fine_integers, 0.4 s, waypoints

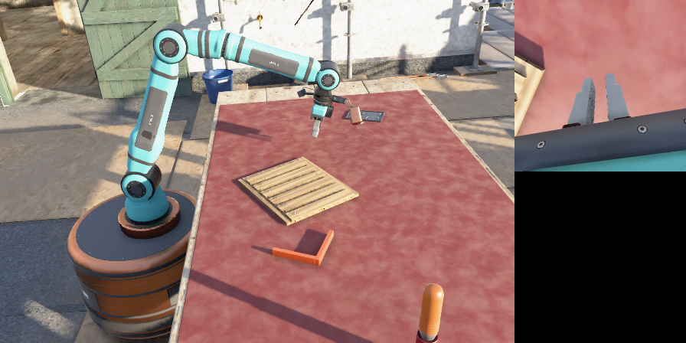R 770 -55 66, -21 5 -98, 30 96 -2, 15. Base. Camera 610 -1668 832, -4 87 -49, 100 0 -8
77011,-5458,6614,-4403,-28920,-219,1516,0,0,0

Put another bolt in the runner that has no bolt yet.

83312,2289,6511,-11539,-27600,-746,1516,0,12,1
